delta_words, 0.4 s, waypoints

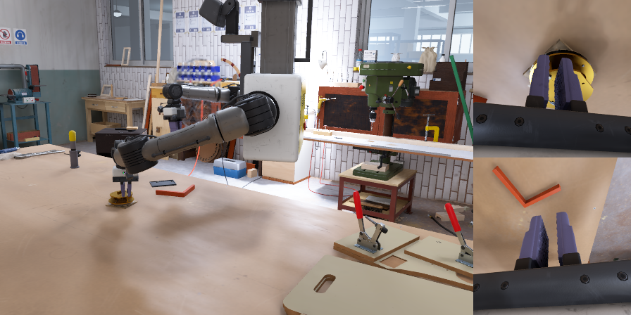R -270 293 1849, 7 100 -4, 53 0 85, 14. L -423 493 1541, -1 100 0, -98 -1 -21, 11. Base. Camera 557, 0 22 98, 100 -1 0

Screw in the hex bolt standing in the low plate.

R right 0 L right 11 down 1 away 7 ccw 50 open 3 B500500500
